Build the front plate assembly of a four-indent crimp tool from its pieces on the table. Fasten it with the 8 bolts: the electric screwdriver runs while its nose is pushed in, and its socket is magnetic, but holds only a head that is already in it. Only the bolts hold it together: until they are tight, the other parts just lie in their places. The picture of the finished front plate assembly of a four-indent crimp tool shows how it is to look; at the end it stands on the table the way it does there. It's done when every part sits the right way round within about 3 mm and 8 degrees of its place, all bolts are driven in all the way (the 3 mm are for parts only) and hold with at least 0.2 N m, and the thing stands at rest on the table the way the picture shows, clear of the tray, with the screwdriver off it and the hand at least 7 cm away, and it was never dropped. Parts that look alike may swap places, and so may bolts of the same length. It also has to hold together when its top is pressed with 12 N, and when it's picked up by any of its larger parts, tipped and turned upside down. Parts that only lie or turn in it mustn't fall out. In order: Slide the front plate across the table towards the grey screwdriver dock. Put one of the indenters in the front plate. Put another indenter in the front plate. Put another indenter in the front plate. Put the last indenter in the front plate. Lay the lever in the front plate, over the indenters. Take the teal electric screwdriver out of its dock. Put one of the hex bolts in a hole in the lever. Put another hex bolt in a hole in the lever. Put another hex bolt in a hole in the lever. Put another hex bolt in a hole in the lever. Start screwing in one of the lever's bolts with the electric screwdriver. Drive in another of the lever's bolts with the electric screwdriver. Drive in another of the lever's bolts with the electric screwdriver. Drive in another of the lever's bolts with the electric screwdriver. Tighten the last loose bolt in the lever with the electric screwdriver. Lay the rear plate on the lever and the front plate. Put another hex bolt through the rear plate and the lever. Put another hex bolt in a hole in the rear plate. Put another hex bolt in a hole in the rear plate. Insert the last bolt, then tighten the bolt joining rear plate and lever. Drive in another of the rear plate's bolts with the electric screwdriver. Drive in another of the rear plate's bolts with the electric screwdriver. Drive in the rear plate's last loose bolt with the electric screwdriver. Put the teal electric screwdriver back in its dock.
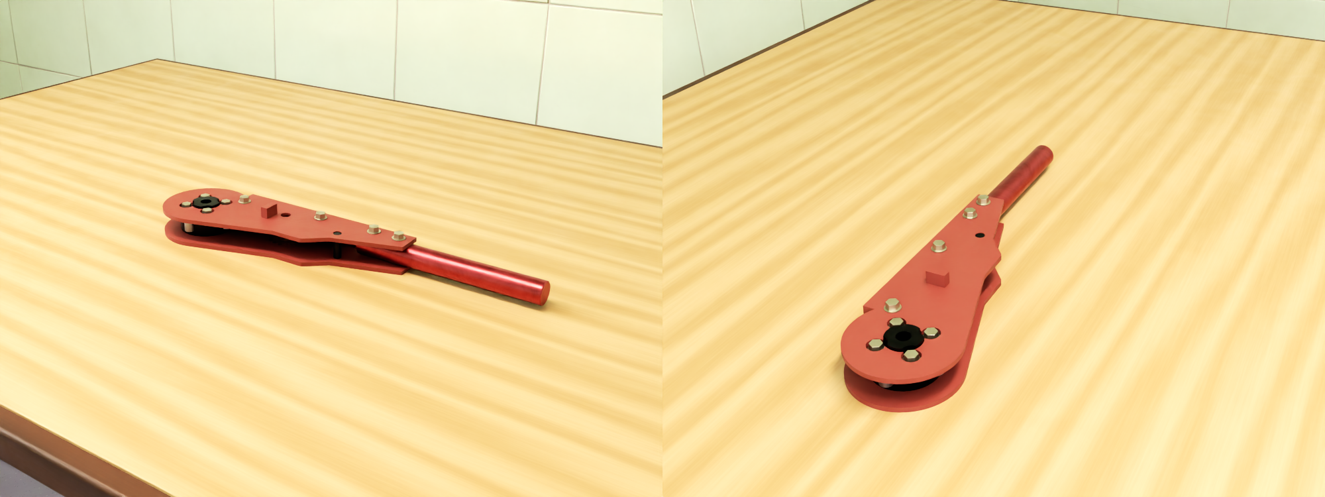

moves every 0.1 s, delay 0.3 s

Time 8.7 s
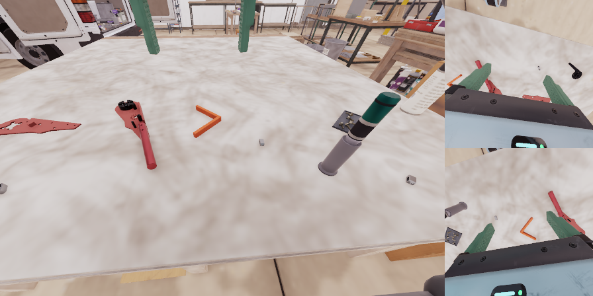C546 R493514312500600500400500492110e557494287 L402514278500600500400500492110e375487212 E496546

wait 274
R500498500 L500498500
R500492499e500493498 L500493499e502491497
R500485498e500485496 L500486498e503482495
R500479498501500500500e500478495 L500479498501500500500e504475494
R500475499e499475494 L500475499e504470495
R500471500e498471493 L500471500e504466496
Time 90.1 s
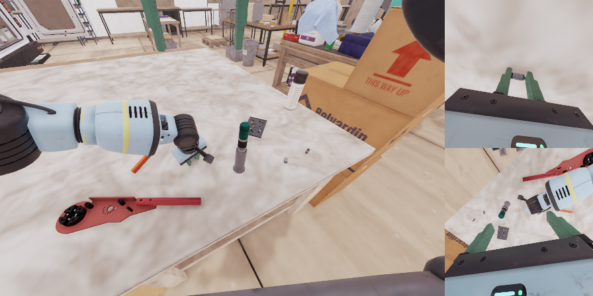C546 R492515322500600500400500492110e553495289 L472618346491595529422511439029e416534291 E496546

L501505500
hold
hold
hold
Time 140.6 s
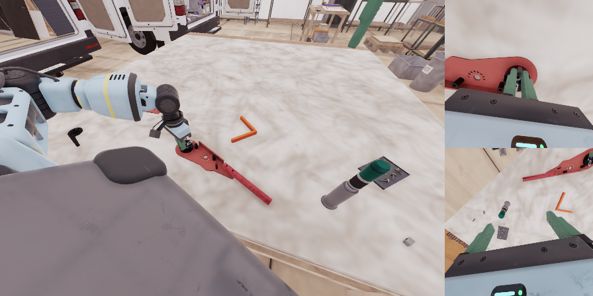C548 R559516303500600500423500564110e580495237 L460616353500600500428500570011e390543325 E540549

hold
hold
L498500500
L498500499
L498500499
L499500500500500500507
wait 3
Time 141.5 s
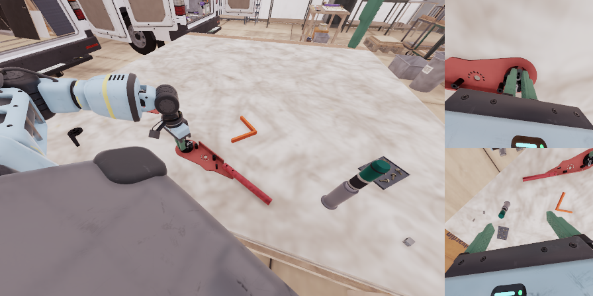C548 R559516303500600500423500564110e580495237 L459616352500600500428500570011e389543325 E540549

hold
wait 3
L500498500
L500490500
L500483500
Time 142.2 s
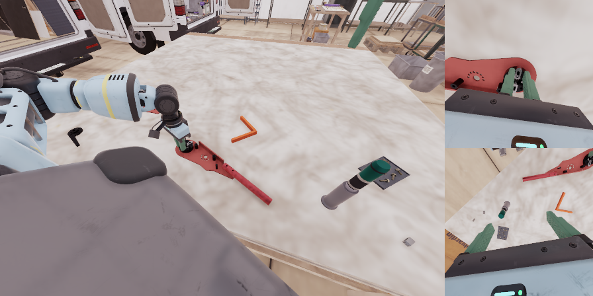C548 R559516303500600500423500564110e580495237 L459616352500600500428500570018e389543325 E540549

L500482499
L500485499
hold
L500498500
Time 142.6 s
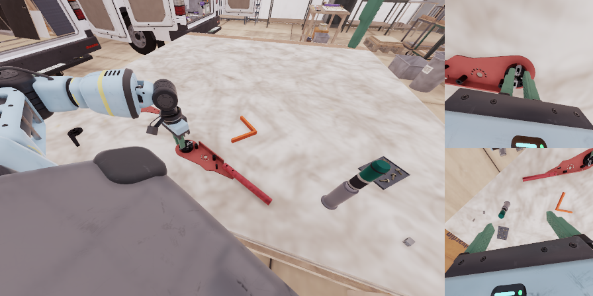C548 R559516303500600500423500564110e580495237 L459610352500600500428500570018e388542324 E540549

hold
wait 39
E488500
E462500
E429500
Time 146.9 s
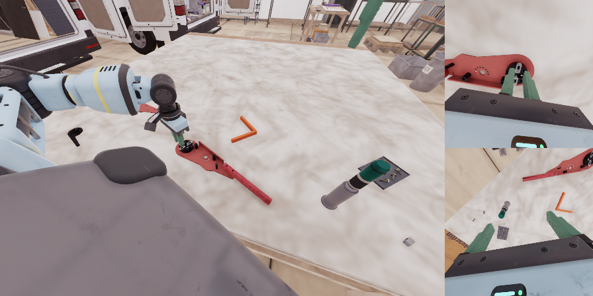C548 R559516303500600500423500564110e580495237 L459608352500600500428500570018e388542324 E540549

E400500
E384500
E387500
E408500
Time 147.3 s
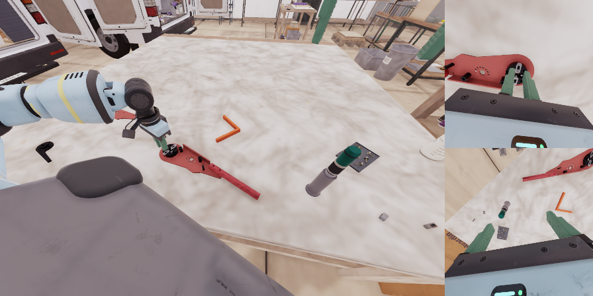C548 R545516312500600500413500550110e577495251 L438608343500600500417500556018e374542302 E530549

E443500
hold
hold
hold
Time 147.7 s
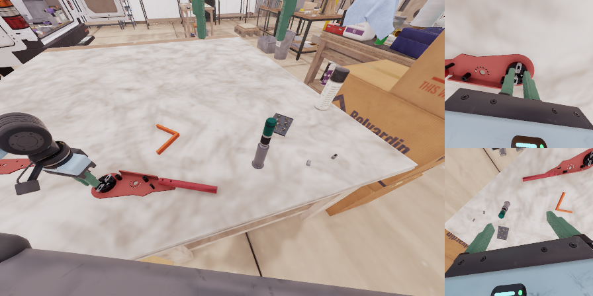C548 R505516323500600500400500506110e561495283 L396608303500600500401500513018e356542238 E503549

hold
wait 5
R498502500499500502500
R497504500498499504500
R495507500497498506500
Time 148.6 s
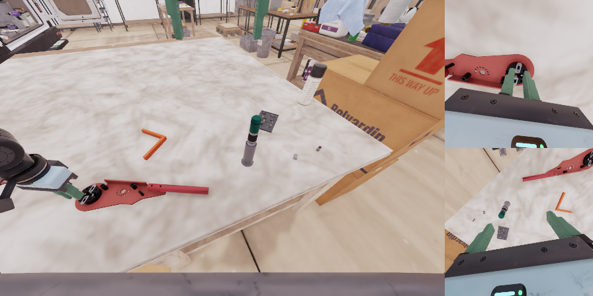C548 R500516323500600500400500500110e558495286 L392608297500600500400500507018e356542230 E500549

R493509500496498507500e507506504
R491510499494498509500
R490510498493498512500e511510506
R489511498492498514500
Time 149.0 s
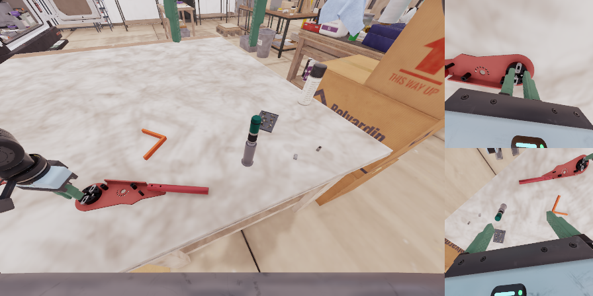C548 R498518323494600497400493498110e559497287 L392608297500600500400500507018e356542230 E500549

R487510497491498516500e514514508
R485509495489499518500
R485506495488501519500e518517507
R485503495487502521500e520517506
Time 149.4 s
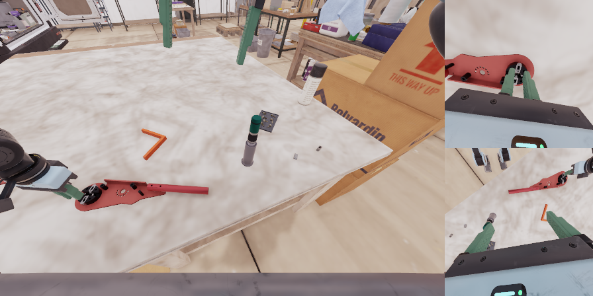C548 R493522322476596486403475497110e564501290 L392608297500600500400500507018e356542230 E500549

R485497494485504522500e521518506
R486492495483506523500e521520506
R488486497481508523500e522520504
R491481500479510523500e522520502
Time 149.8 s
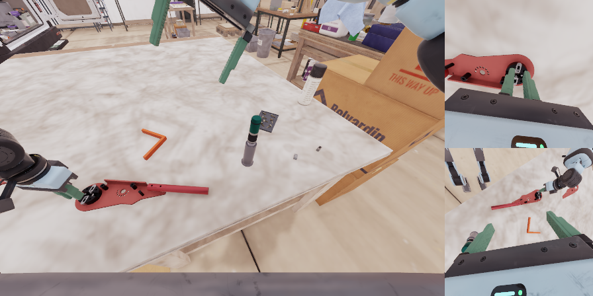C548 R486525320449581470415448506110e571508293 L392608297500600500400500507018e356542230 E500549

R494473502477512522500e521517500
R498469506474513520500e520515499 Le500502499
R501463510472513519500e520511498
R505461515470514518500e520509497
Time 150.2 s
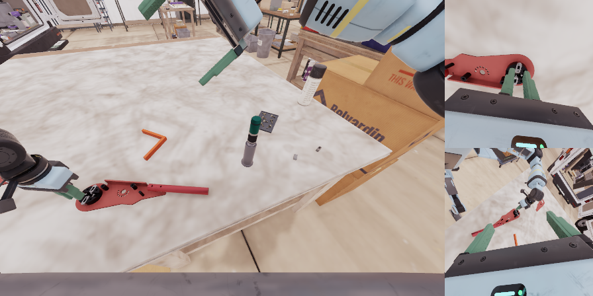C548 R482518319422548460439428534110e580516295 L392608297500600500400500507018e356541230 E500549

R509461520467514517500e519508496
R513460524465513516500e518506495
R517459527464512516500e518504494
R521462531463511515500e518503494
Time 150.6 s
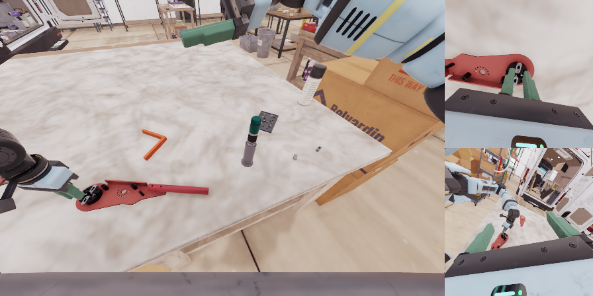C548 R483502324406507466469439573110e588522294 L392608297500600500400500507018e356542230 E500549

R525468535460510515500e517503493 Le500501500
R529473538459509515500e517502492
R531484542458508514500e517504492 Le500506499
R533484540458507515500e517500492
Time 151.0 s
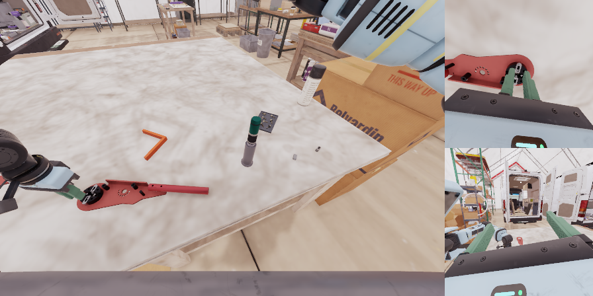C548 R491487337405472489494484598110e596525293 L392610298500600500400500507018e356543230 E500549

R534495540457506515500 Le500497501
R536506540456505515500e516503491
R535515539456504515500 Le500504499
R535516533457504515500 L499498500
